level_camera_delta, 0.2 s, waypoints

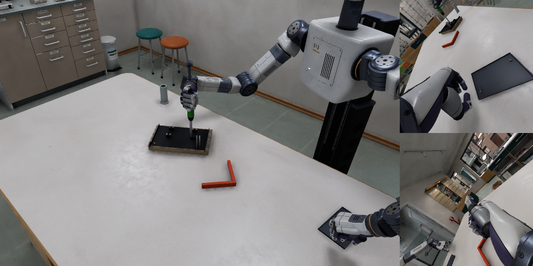R 4 603 1047, 67 -5 -74, -74 -5 -67, 0, tips 54 100 78, 22 34 62, 6 29 63, -11 30 68, -28 41 75. L 435 809 562, 0 100 0, 73 0 -68, 1, tips 17 -35 106, 18 -58 108, 7 -44 74, -10 -41 66, -21 -40 60. Base. Camera 856, 0 59 81, 100 0 0

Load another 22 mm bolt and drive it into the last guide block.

R499504500500500499500t500500500i500501499m500503496r500502496l500501499 L498501500500500500501t500500500i500499501m500500500r500500499l500500500 B500500500
